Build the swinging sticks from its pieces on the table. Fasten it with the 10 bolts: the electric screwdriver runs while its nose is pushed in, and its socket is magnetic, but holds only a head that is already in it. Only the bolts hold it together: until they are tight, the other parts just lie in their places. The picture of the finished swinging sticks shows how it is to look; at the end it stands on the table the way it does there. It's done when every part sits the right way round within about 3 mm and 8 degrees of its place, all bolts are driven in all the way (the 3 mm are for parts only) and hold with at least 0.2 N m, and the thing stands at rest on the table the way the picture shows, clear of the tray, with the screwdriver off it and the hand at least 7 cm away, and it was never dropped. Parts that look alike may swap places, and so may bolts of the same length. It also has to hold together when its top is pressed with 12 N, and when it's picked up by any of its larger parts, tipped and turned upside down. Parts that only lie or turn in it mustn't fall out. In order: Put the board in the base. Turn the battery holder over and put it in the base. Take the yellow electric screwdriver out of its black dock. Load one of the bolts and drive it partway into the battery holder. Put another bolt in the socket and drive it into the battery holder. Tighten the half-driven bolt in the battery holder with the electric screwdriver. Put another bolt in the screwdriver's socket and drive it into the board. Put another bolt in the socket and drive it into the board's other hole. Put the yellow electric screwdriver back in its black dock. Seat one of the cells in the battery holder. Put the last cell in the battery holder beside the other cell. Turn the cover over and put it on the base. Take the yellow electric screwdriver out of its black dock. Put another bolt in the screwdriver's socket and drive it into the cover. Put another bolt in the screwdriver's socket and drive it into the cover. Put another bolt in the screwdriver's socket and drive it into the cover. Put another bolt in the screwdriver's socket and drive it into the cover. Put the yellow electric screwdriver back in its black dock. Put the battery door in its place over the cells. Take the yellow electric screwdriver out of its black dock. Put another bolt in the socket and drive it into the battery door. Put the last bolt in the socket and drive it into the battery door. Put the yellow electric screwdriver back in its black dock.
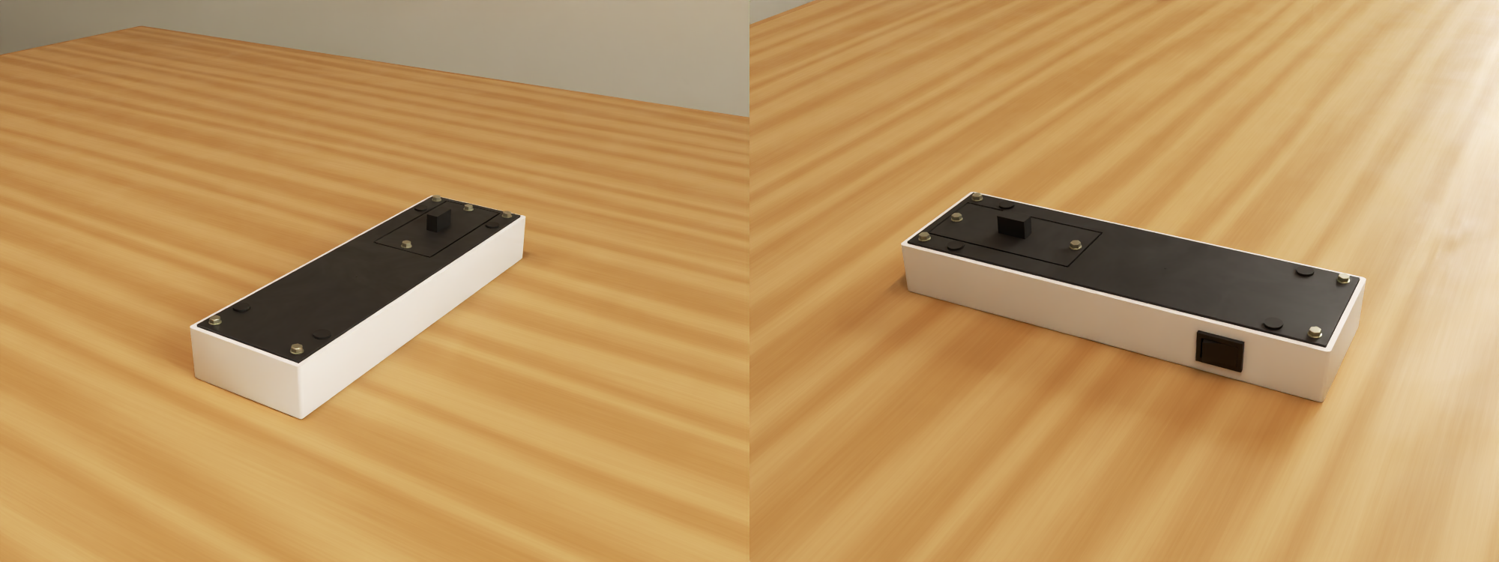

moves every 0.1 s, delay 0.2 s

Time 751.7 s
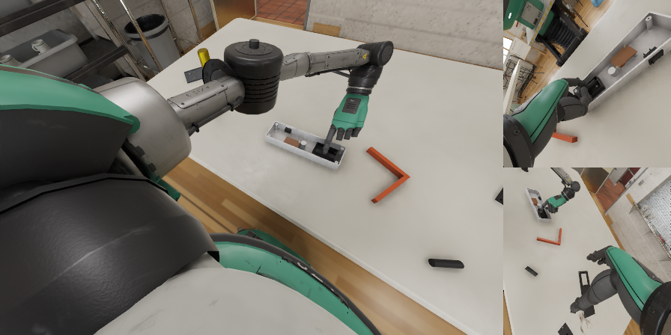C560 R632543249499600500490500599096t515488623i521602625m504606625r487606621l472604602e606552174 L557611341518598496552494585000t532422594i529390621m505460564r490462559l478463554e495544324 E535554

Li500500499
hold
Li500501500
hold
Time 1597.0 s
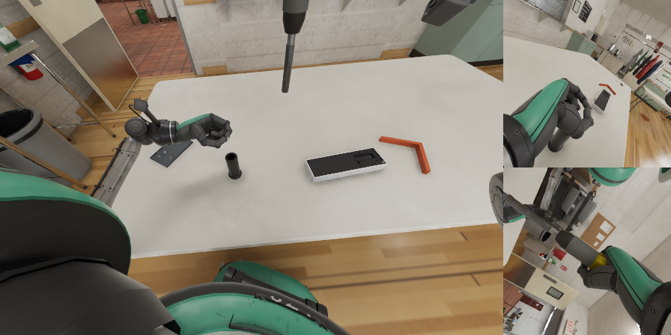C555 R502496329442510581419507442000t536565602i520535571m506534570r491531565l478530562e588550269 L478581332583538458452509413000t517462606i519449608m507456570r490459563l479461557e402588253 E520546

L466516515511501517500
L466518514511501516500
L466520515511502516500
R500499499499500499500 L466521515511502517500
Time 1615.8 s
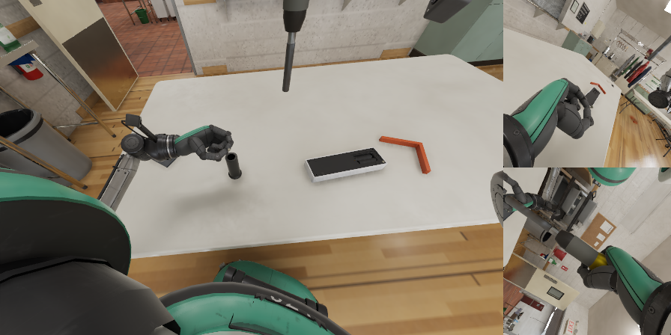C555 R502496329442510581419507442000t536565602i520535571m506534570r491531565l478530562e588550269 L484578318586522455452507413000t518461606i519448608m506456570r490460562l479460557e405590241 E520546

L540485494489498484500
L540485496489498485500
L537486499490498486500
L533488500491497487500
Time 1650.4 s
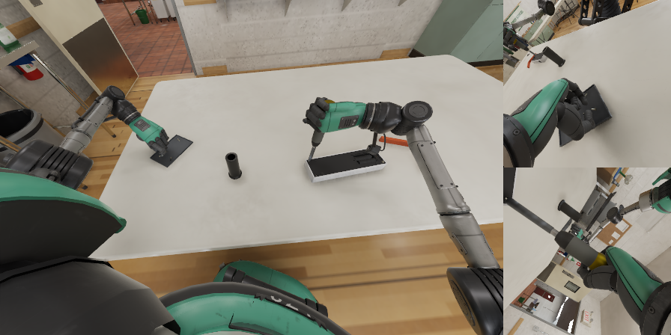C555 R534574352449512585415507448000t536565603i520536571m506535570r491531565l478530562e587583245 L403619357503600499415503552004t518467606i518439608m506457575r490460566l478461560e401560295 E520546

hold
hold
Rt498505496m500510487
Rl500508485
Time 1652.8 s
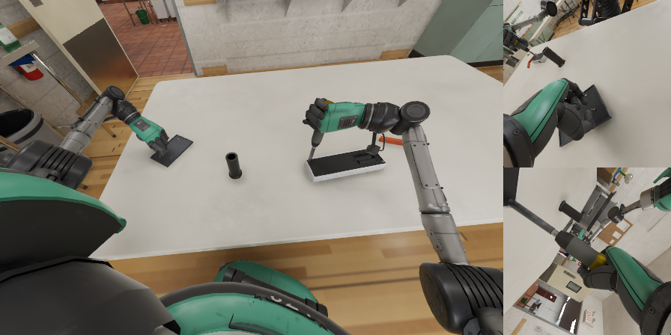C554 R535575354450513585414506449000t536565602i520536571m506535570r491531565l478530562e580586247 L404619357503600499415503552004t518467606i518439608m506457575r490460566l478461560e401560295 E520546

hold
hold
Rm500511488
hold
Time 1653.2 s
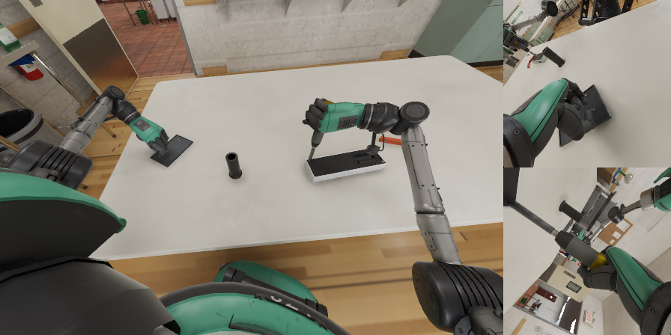C554 R535575354450513585414506449000t536565602i520536571m506535570r491531565l478530562e577587248 L404619357503600499415503552004t518467606i518439608m506457575r490460566l478461560e401560295 E520546

R502515500
hold
hold
hold
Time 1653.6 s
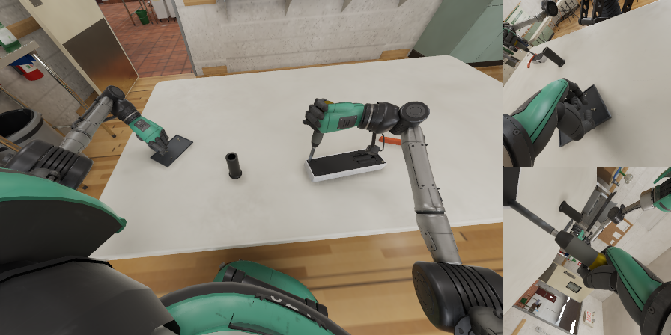C554 R535575353449513585415506448000t536565602i520536571m505535570r491531565l478531562e577587248 L404619357503600499415503552004t518467606i518439608m506457575r490460566l478461560e401560295 E520546

hold
Rm500510487l500508484
hold
Rt498504498
Ri502508485
hold
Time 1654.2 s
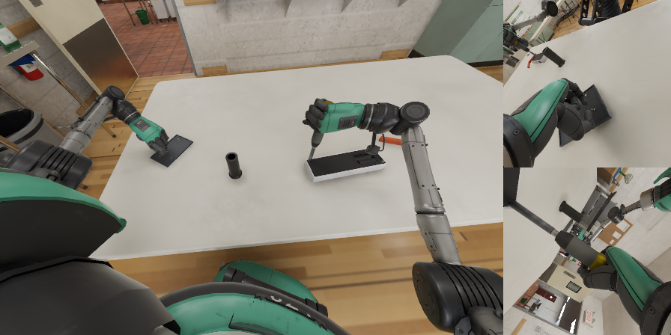C554 R535575354450513585414506449000t536565602i520536571m505535570r491531565l478530562e577587247 L404619357503600499415503552004t518467606i518439608m506457575r490460566l478461560e401560295 E520546

hold
hold
hold
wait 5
Rt498505497
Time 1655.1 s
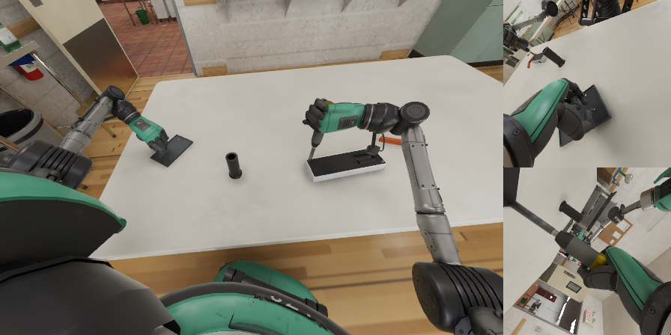C554 R535575354450513585414506449000t536565602i520536571m505535570r491531565l478530562e577587247 L404619357503600499415503552004t518467606i518439608m506457575r490460566l478461560e401560295 E520546

hold
hold
hold
hold
hold
hold
hold
hold
Rr498511486
hold
hold
hold
hold
hold
Rr499512487
hold
hold
hold
hold
hold
Rr499512487
hold
hold
hold
hold
hold
hold
hold
Rl501508484
hold
hold
Rr500512487
hold
hold
hold
hold
Rt497505497r499512487
hold
Rm500510487
hold
hold
Rr498512487l500508484
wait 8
Rt498504497
Rr499512487
hold
Rt498504498 L501501501500501500500
R502514501e500504494 L501502501500504500500
R502512500 L501503501499507500500
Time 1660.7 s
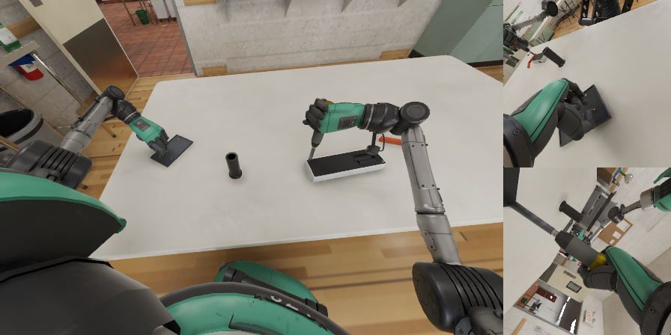C554 R535575354450513585414506449000t536565601i520535571m505535570r491531565l478530561e578587247 L404619357503600499415503552004t518467606i518439608m506457575r490460566l478461560e401560295 E520546

R502510499 L502504502499511500500
R501508499 L503505502500515501500
R501506499t498504498 L502506501500517501500
R501504498 L502506500500516500500
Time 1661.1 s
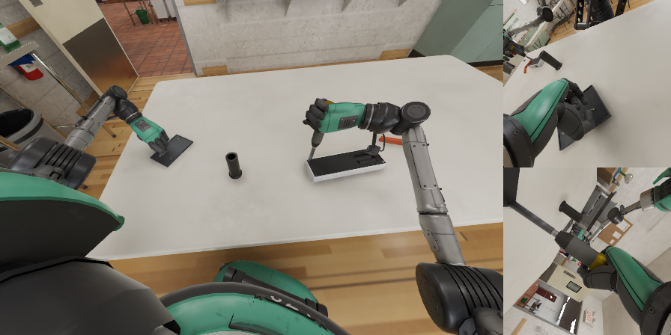C554 R535575353450513585414506449000t536565601i520535571m505535570r491531565l478530561e579587247 L404619357504600498420504559004t518467606i518439608m506457575r490460566l478461560e403560297 E520546

R501502498 L502507500499513500500
R501501498i501508485 L501507499500509501500t500499500i500501500
R500500498 L501506499t500496498i501504498m500500498r500500499l501500498
R498500498501500499500 L500504500500502500500t500493497i501507497m500500497r500500497l501500497
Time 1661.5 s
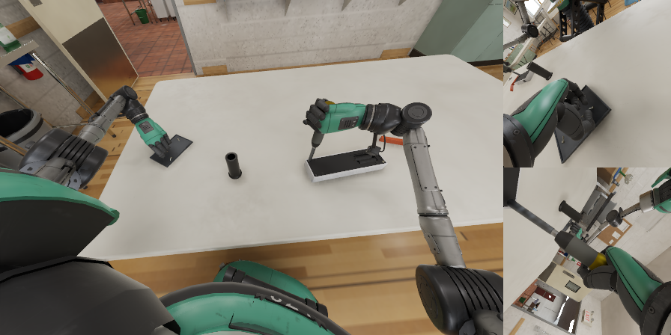C555 R535575352449512585414506449000t536565602i520535571m505535570r491531565l478530561e578587246 L404622356503600498434504575004t518467606i518439608m506457575r490460566l478461560e407559301 E520546

R494501498502500496500 L500502500t500492496i501507496m500500497
R490502497502500493500 L500501500500500500500t501495498i501505498m500500497r500500497l501500497
R487504497502500491500 Lt500505503i499496503m500500502r500500502l500500502
R485505497502500489500 L500500500l500500502
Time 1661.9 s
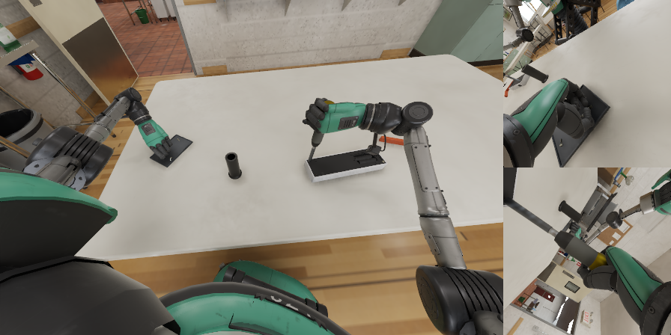C555 R534574352450511586415508449000t536565602i519535571m505535570r491531565l478530561e578588245 L404623356503600498438503578000t518462604i519444606m507457572r490460564l479461558e409559302 E520546

R485506497502500489500t498505498
R485505496502500489500 Ll500500501
R485506496502500489500i502508485
R485507496502500489500 Lr500500501
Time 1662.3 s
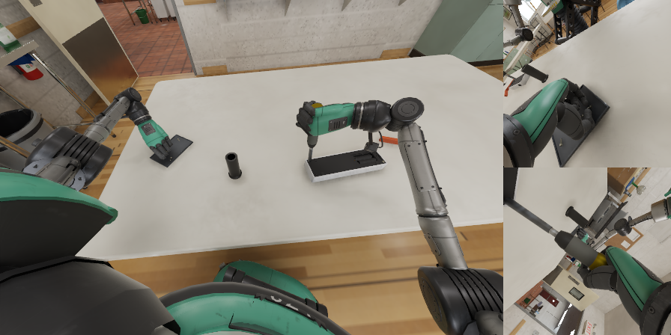C555 R528575350452516586417522449000t536565602i519535571m506535570r491531565l478530561e579587245 L404623356502600498437503578000t518465606i518442608m507457574r490460565l479461559e408559301 E520546

R486507496502500490500r499512488
R489506497502500491500
R493505498501500494500m500511488
R497502499500500497500t498505496
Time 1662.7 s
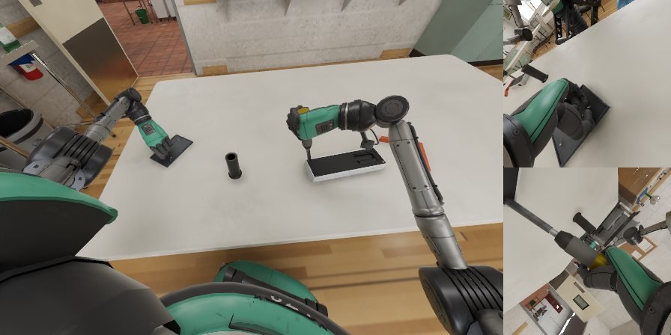C555 R522577349454521587421536450000t536565602i520535571m506535570r491531565l478530561e580587246 L404623356502600498437503578001t518466606i518441608m507457574r491460566l479461559e409559301 E520546

R500500500
hold
R501499500
R501497500l500509485
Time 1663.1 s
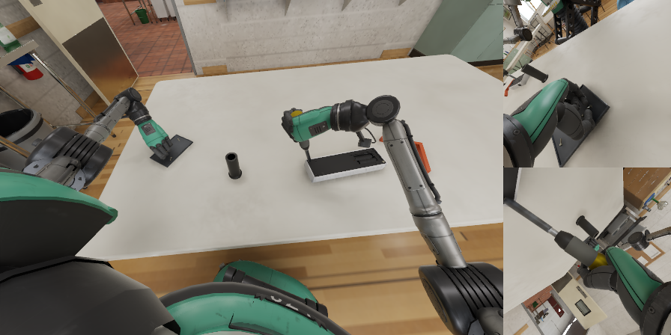C555 R520578349456522587424541450000t536565601i520535571m506535570r491531565l478530561e580586247 L404624356502600498437503578001t518466606i518441608m507457574r491460566l479461559e409559301 E520546

R501494500
R501487500
R500477499
R500472499t498505498
R500475500r499511487
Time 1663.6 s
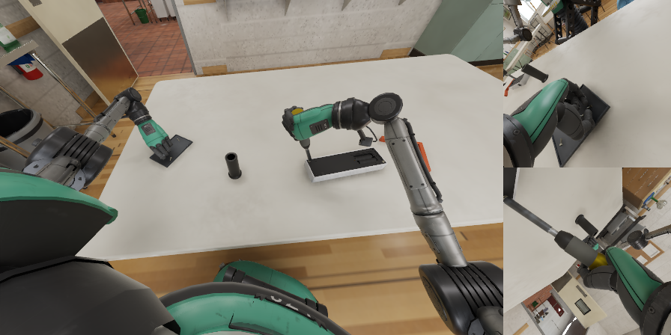C555 R520576349456522587423541450000t536566601i520535571m506535570r491531565l478530561e580586247 L404623356502600498437503578001t518466606i518441608m507457574r491460566l479461559e408559301 E520546

R500483500i502508486
hold
Rt497505497
hold
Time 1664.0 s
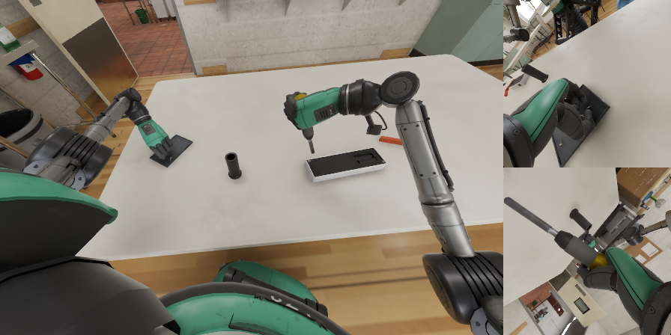C555 R520567349456522587423541450000t537565602i520535571m506535570r491531565l478530561e581582251 L404624356502600498437503578001t518466606i518441608m507457574r491460566l479461559e408559301 E520546

Rr498511487
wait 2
L500500499
L500501499
L500502499
L500502500
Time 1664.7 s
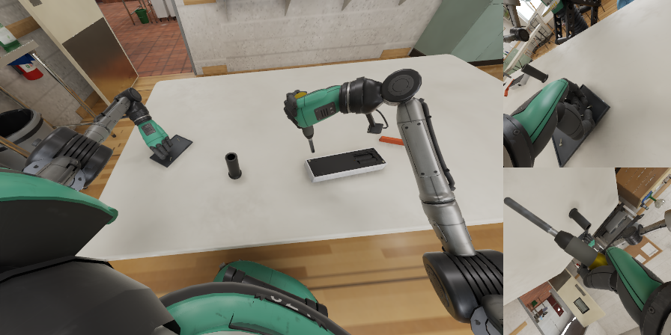C555 R520567349456522587423541450000t536565602i520536571m506535570r491531565l478530561e581582251 L404624356502600498437503578001t518466606i518441608m507457574r491460566l479461559e408559301 E520546

L500502500
L500499500i500499500
hold
Rr499511487
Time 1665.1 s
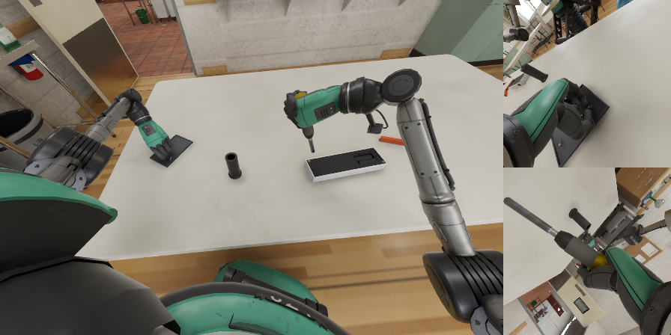C555 R520566349456522587423541450000t536565602i520536571m506535570r491531565l478530561e581582251 L404624356502600498437503578001t518465606i518441608m507457574r491460566l479461559e409559302 E520546

L500500499
Ri501509486m499510487
Rl500508486
hold
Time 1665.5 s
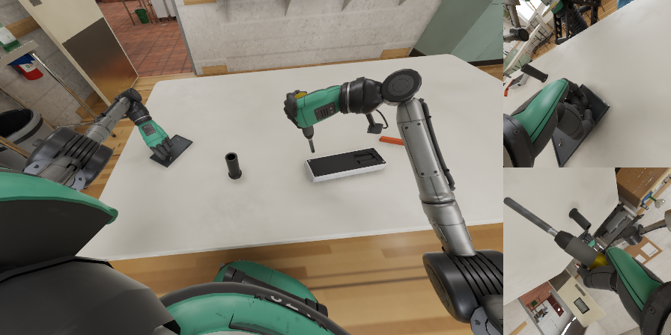C555 R520567349456522587423541450000t536565602i520536571m506535570r491531565l478530561e581582251 L404624356502600498437503578002t518466606i518440608m507457574r491460566l479461559e409559301 E520546

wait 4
Lt500496500i501504500
Lt500495500i501505500
Rm500511488
Li500505500
Ri502508486 Li500504500
Lt500497500
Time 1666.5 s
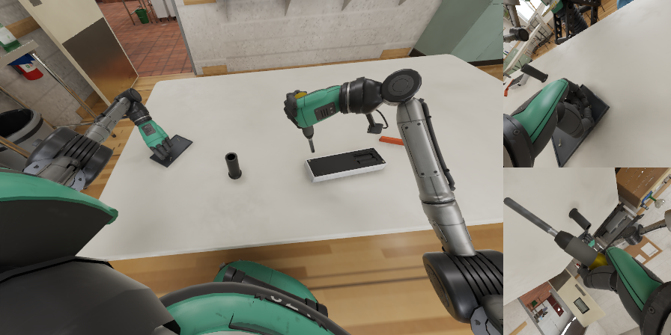C555 R520567349456522587423541450000t536565602i519536571m505535570r491531565l478531561e581582251 L404624356502600498437503578000t518462606i519444608m507457574r491460566l479461559e408559301 E520546

Lt500500499i500501499
Lt500499499m500500499r500500498l500500499
Lm500500498l500499498
Lt500498499i500502499r500500497
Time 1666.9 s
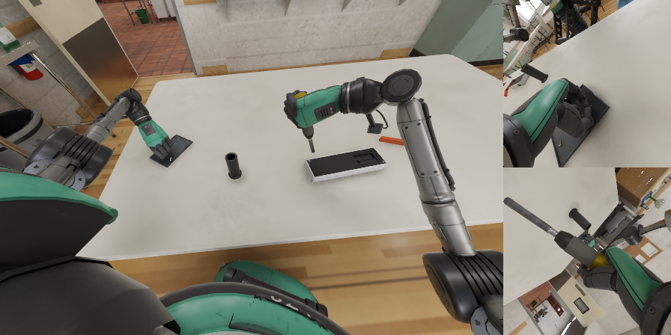C555 R520567349456522587423541450000t536565602i520536571m505535570r491531565l478531561e581582251 L404624356502600498437503578000t518461607i519447608m507457574r491460566l479461559e408559301 E520546

Rt498505497 Lm500500498r499499498l500500498
hold
hold
L500498500
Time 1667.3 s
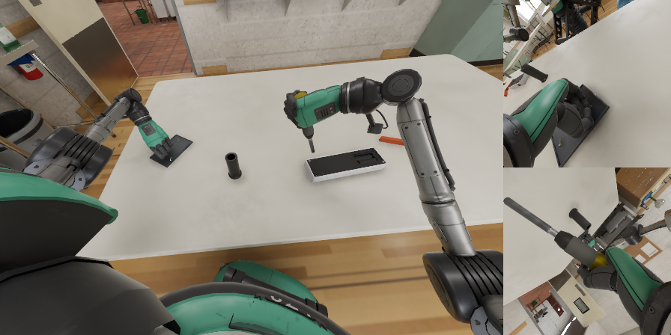C555 R520567349456522587423541450000t536565602i520536571m505535570r491531565l478531561e581582251 L404624356502600498437503578000t518461606i519447608m507457572r491460564l479460557e408559301 E520546

Rm500510487 L500495500
L500491500
Rr499511487 L500488499e492493497
L500488499m500500499
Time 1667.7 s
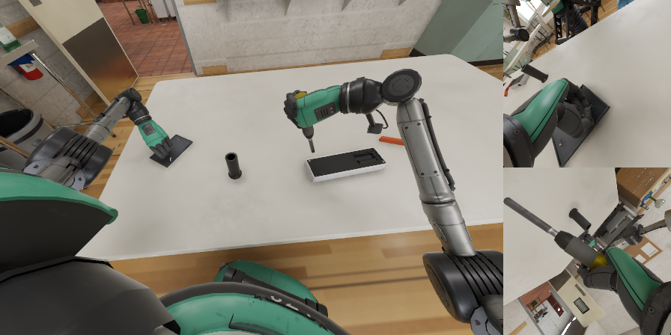C555 R520567349456522587423541450000t536565602i520536571m505535570r491531565l478531561e581582251 L404624356502600498437503578000t518461606i519448608m507457571r490459563l478461557e408559301 E520546

L500490499
L500495499
hold
Li500501500
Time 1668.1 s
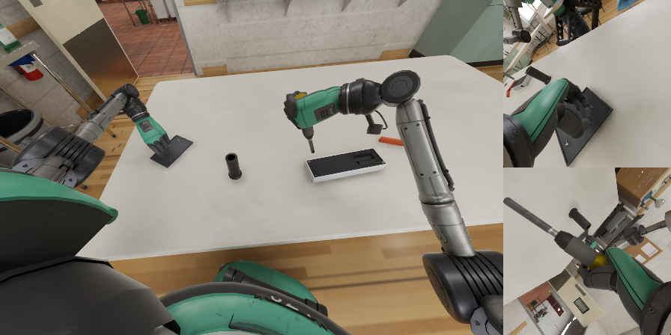C555 R520567349456522587423541450000t536565602i520536571m505535570r491531565l478531561e581582251 L404620356502600498437503578000t518461606i519448608m507457570r490459563l478461557e406558300 E520546

hold
hold
hold
hold
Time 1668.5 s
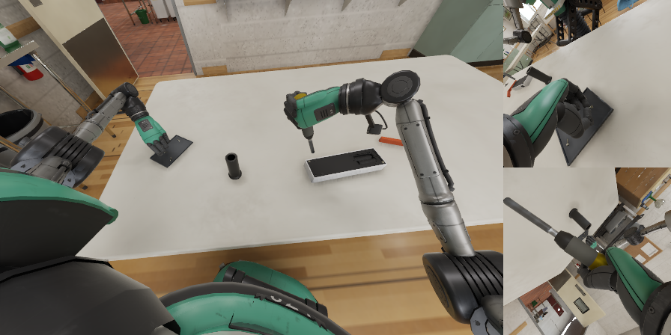C555 R520567349456522587423541450000t536565602i520536571m505535570r491531565l478531561e581582251 L404619356502600498437503578000t518461606i519448608m507457570r490459563l478461557e405557300 E520546

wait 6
Li500502499
hold
hold
R500497499 L500498500
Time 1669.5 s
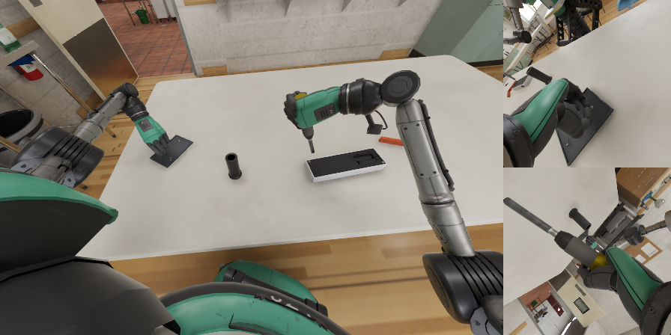C555 R520567349456522587423541450000t536565602i520536571m505535570r491531565l478531561e581582251 L404619356502600498437503578000t518461606i519448608m507457570r490459563l478461557e405557300 E520546

R498492498499500500500 L500496500
R497485495499499502500 L500493501500499502500e494496499
R494474492499499504500m500511488 L500490503501496504500
R492465490498499505500 L500488506502493506500
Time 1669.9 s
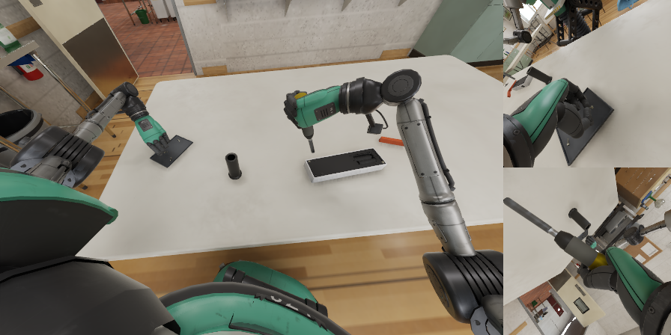C555 R520567349455522587423541450000t536565602i520536571m505535570r491531565l478531561e581582251 L404619356502600498437503578000t518461606i519448608m507457570r490459563l478461557e405557300 E520546

R489455488498499506500 L501487509504490508500
R488452487498498506500 L501489511505488511500
R487450487498498507500e507481514 L502491512505487512500
R488450487498498507500 L502492513505486512500
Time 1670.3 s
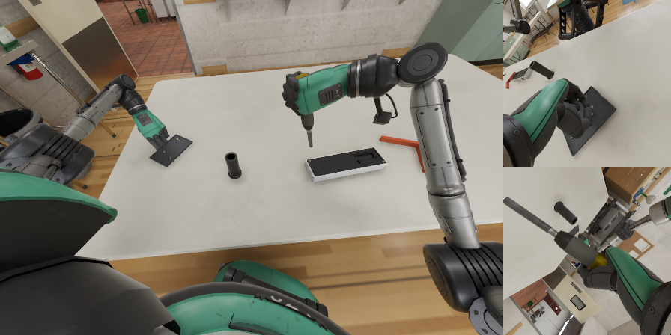C555 R517553345453521586421534449000t536565602i520536571m506535570r491531565l478531561e580579254 L404614358494600500431496572000t518461606i519448608m507457570r490459563l478461557e402555298 E520546

R489451487498498507500e506479513 L504492513506486511500
R488451486498498507500r499511486e508477513 L505492513506485510500
R487450486498498507500 L506492513507485509500
R488450486498498508500e503476514 L506492513507484509500
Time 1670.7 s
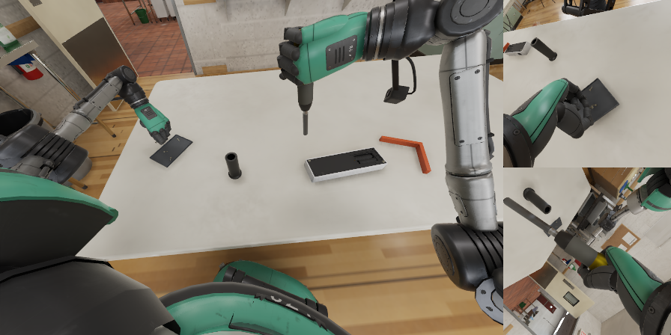C555 R512533340449518584420525446000t536565602i520536571m506535570r491531565l478531561e582572260 L404610364477597504421479557000t518461606i519448608m507457570r490459563l478461557e400554297 E520546

R488449486498498508500e506472513 L507491512507484508500
R489451486498498507500 L508491512508484507500
R490456487498498506500e504474511 L511491512508484506500
R491462489499498506500e506475507 L512490512509484504500
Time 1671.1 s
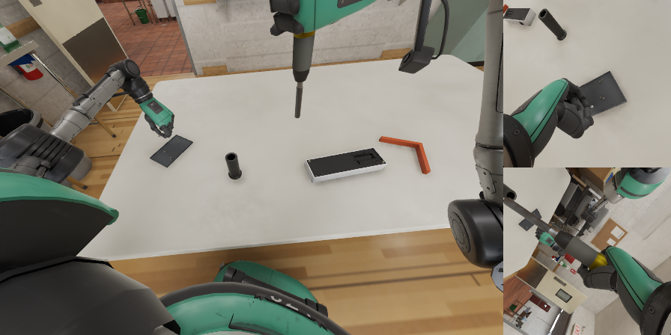C555 R506513334445514582419515443000t536565602i520536571m506535570r491531565l478531561e584562266 L406607369464593506414464536000t518461606i519448608m507457570r490459563l478461557e399553297 E520546

R494473493499499504500r499511487 L514490512509484503500
R497483495499499502500 L514490512509483502500
R499492498i502508485 L517490512509483500500
L518490512510484499500
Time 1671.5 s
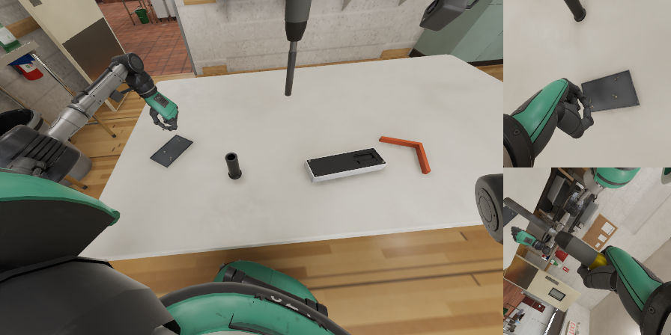C555 R503498330442511581419507441000t536565602i520536571m506535570r491531565l478531561e586552269 L411603374456589508411455511000t518461606i519448608m507457570r490459563l478461557e398553296 E520546

R500499500500500500500 L520490511510484498500
L521490510509484497500
L523489508509484494500
L525489507509485493500
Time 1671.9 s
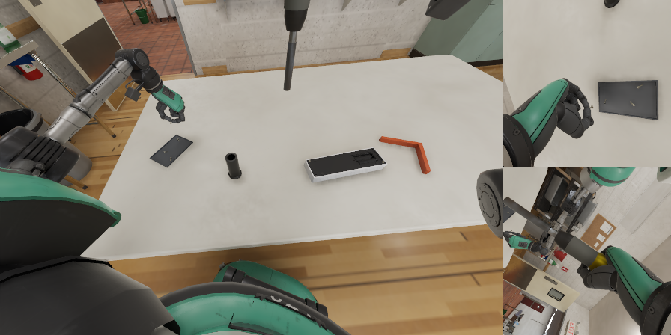C555 R502496330442511581420506441000t536565602i520536571m506535570r491531565l478531561e585551270 L418600380454589509412456484000t518461606i519448608m507457570r490459563l478461557e398554295 E520546

L526489506509485492500
L528489506508486490500
L529489504507486489500
L530489502507487488500
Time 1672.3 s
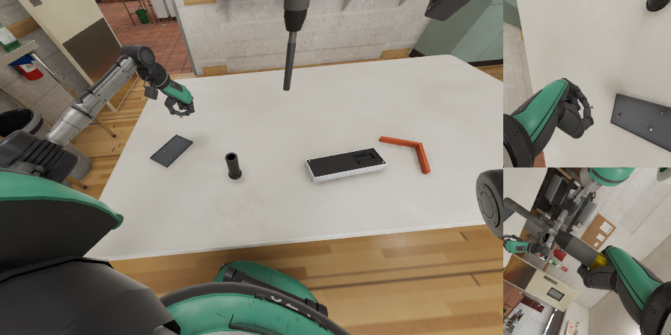C555 R502496330442511581420506441000t536565602i520536571m506535570r491531565l478531561e585551270 L428596383460591510414467460000t518461606i519448608m507457570r490459563l478461557e397555294 E520546

L531489500506488487500
L531489499505489486500
L532490498504490485500
L533491496503490484500e498505495
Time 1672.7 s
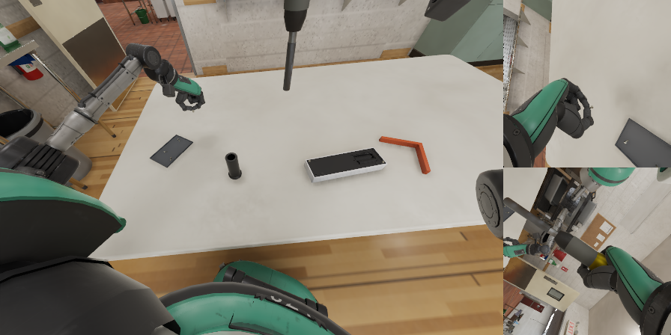C555 R502496330442511581420506441000t536565602i520536571m506535570r491531565l478531561e585551270 L440591384474596513419485443000t518461606i519448608m507457570r490459563l478461557e397557292 E520546

L533491494502491483500
L532490492502492483500
L532490491501492482500
Rl500508487 L532491490500493482500
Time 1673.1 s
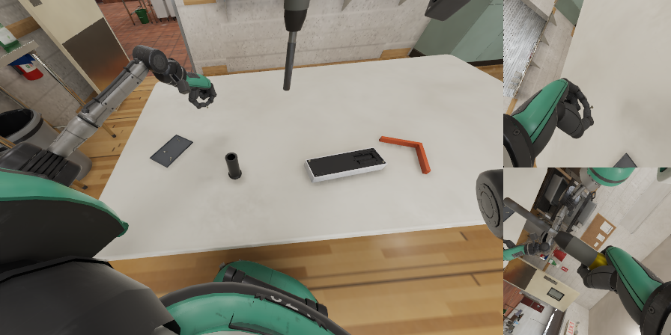C555 R502496330442511581420506441000t536565602i520536571m506535570r491531565l478531561e585551270 L454588383493599515427505431000t518461606i519448608m507457570r490459563l478461557e396559291 E520546

L532491488498494481500
L531491486498495481500
Ri502508486 L530491485497495481500
Rr498512488 L529492484496496482500
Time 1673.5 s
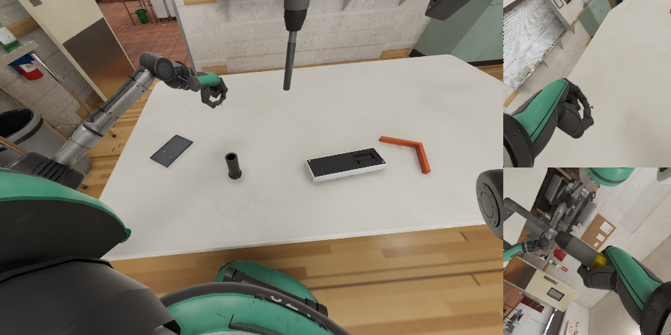C555 R502496330442511581420506441000t536565602i520536571m506535570r491531565l478531561e585551270 L468584379516598515438522425000t518461606i519448608m507457570r490459563l478461557e397563288 E520546

L528493483495497482500
L527493482495498482500
L526494480494498482500
L525494480494499481500
